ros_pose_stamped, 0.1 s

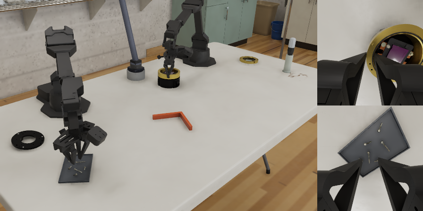R 494 -685 50, -3 1 -100, -29 96 2, 30. L 219 29 79, -1 -1 -100, -66 75 0, 14. Camera 1310 -1138 703, -63 63 -45, 70 71 2
right_pose: {position: {x: 0.4938, y: -0.6851, z: 0.0503}, orientation: {x: 0.147, y: -0.989, z: -0.007, w: 0.012}}
right_gripper: {position: 0.0304}
left_pose: {position: {x: 0.2189, y: 0.0286, z: 0.0786}, orientation: {x: 0.356, y: -0.935, z: 0.002, w: 0.005}}
left_gripper: {position: 0.0142}

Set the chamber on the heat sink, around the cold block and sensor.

right_pose: {position: {x: 0.4938, y: -0.6852, z: 0.0504}, orientation: {x: 0.147, y: -0.989, z: -0.007, w: 0.011}}
right_gripper: {position: 0.0309}
left_pose: {position: {x: 0.2193, y: 0.0274, z: 0.0783}, orientation: {x: 0.356, y: -0.935, z: 0.005, w: 0.005}}
left_gripper: {position: 0.0100}
